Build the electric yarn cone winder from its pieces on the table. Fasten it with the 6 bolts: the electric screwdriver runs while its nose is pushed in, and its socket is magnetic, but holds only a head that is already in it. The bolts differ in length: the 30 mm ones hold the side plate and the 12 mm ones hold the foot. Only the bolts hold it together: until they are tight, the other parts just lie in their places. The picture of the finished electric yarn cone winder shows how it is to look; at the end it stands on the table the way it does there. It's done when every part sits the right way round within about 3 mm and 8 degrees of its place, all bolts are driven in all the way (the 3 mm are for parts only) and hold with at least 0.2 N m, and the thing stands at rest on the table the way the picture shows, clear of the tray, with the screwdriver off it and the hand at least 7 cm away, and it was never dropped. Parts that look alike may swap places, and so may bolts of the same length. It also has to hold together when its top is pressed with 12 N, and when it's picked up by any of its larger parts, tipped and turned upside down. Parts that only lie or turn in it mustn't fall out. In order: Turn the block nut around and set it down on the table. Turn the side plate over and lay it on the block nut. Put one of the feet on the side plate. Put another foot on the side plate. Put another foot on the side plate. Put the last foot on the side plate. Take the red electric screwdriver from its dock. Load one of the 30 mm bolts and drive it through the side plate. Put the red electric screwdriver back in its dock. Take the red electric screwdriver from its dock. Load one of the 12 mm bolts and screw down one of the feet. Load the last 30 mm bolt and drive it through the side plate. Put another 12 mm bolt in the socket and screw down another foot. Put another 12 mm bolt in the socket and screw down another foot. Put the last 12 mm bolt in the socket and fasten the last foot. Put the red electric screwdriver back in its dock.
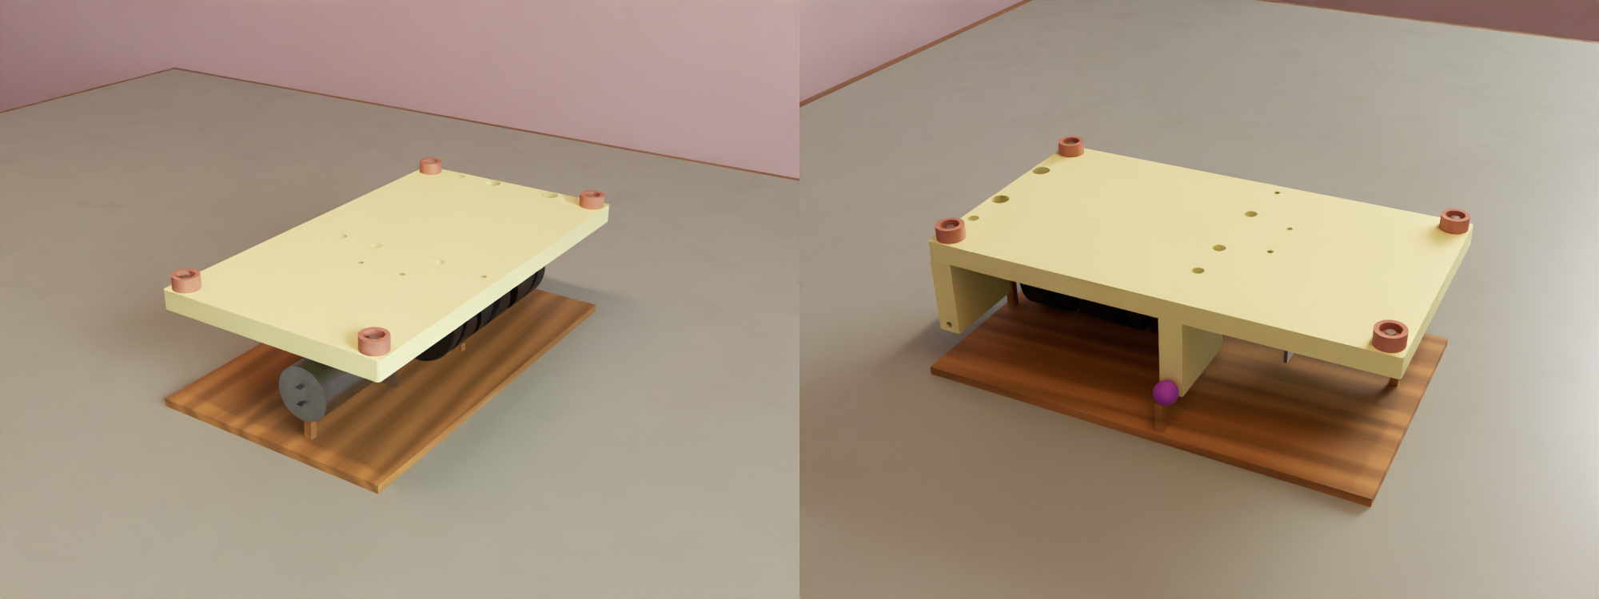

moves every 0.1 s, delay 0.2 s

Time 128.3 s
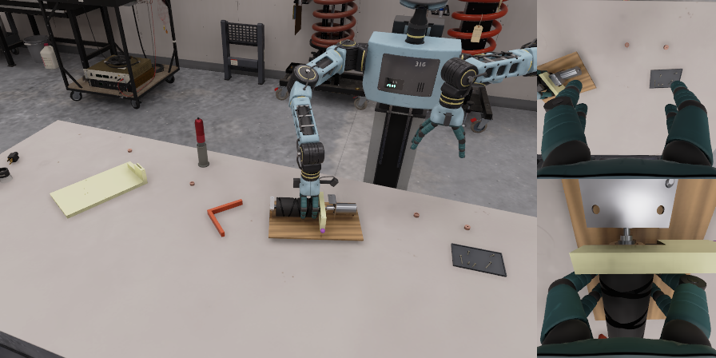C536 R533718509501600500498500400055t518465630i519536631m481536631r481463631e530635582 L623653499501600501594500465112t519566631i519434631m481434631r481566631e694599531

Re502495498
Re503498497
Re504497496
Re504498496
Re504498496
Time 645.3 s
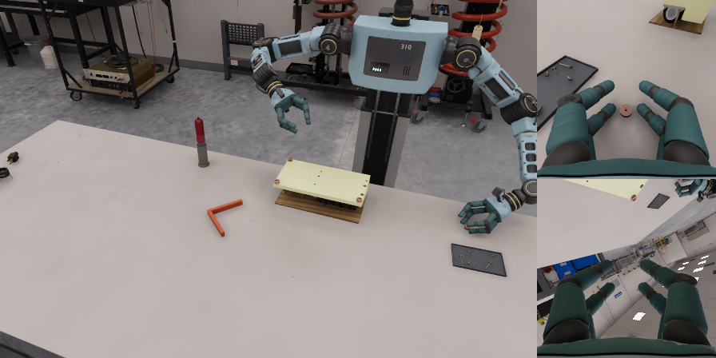C536 R525653536551543426584455532035t518474631i519525631m481525631r481475631e497634654 L665726497413546485483500599032t518524631i519476631m481477631r481523631e720658568

hold
Lt500498500i500501500m500502500r500499500
Lt500498499i500503499m500504499r500497499
Lt500494499i500508498m500509498r500491498
Lt500492497i500512496m500513496r500487496
Lt500493498
Lt500494499i500508498m500509498r500489497
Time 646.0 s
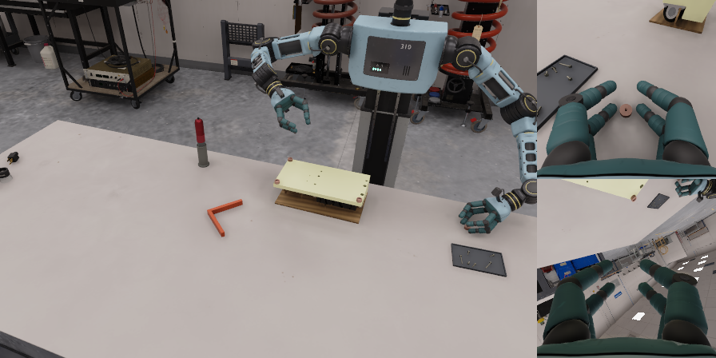C536 R525653537551543426583455532035t518474631i519525631m481525631r481475631e497634653 L665726497413547486484500599019t518518630i519483629m481483630r481519630e720658568

Lt500503502i500495503m500495502r500504502
Li500495503m500497502r500501501
Lt500501500i500499501m500503499r500496499
Lt500496498i500507497m500508497r500491497
Lt500495498i500508497m500509497
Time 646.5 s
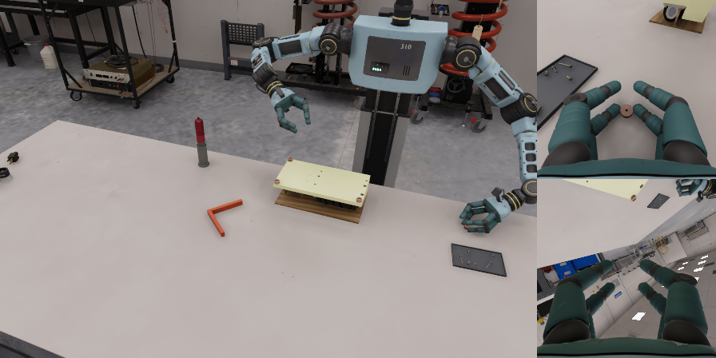C536 R525653537551543426583455532035t518474631i519525631m481525631r481475631e497634653 L665726497413547485483500599016t518517630i519485630m481484630r481517630e720658568

Lt500495499i500507498m500509497r500490497
hold
hold
hold
Lt500501501i500499501m500506499r500492498
Lt500501500i500499500m500507498r500491497
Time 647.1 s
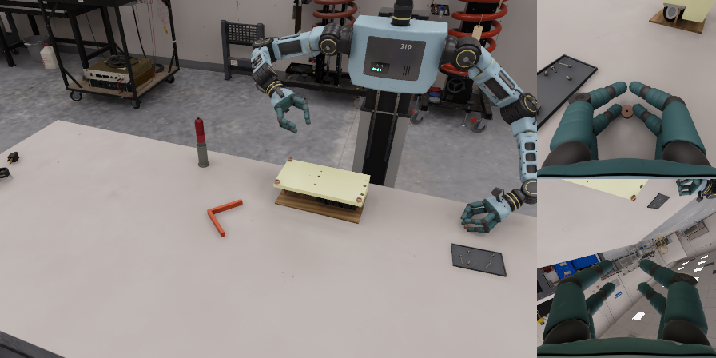C536 R525653537551543426583455532035t518474631i519525631m481525631r481475631e497634653 L665726497413547486484500599001t518511629i519493627m481486629r481516630e720658568

Li500500499m500508498
Lt500500499i500501499m500508497r500490497
Li500501500
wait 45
Lt500501501i500498501m500506498r500492498
Lt500500501i500499500m500507497r500491497
Lr500490497
Lt500499500i500501500
hold
hold
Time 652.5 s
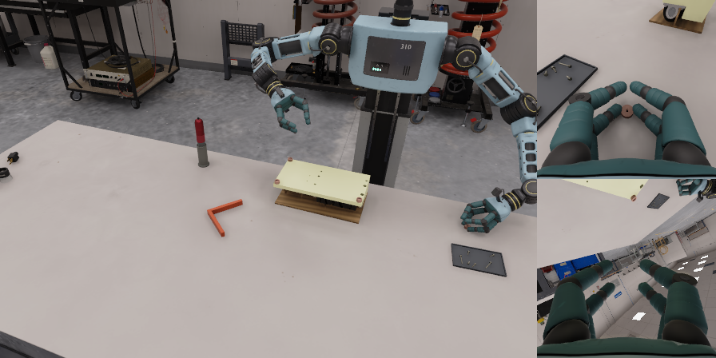C536 R525653537551543426583455532035t518474631i519525631m481525631r481475631e497634653 L665726497413547486484500599002t518511629i519493628m481486630r481516630e720658568

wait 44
L500499500
L500497500
L500492500
L500486500r500491497
L500485501
hold
hold
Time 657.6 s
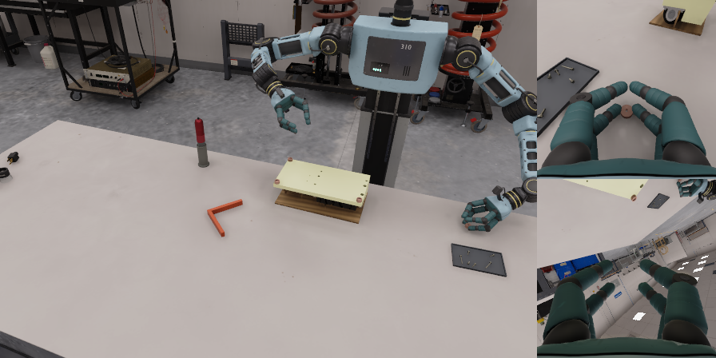C536 R525653536551543426583455532035t518474631i519525631m481525631r481475631e497634654 L665723497413547485483500599001t518511629i519494628m481486630r481515630e722656569

hold
hold
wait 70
R502500501 L500498501
R510505500499501501500 L499489501501500500500
R521511499498501502500 L495479502503500501500
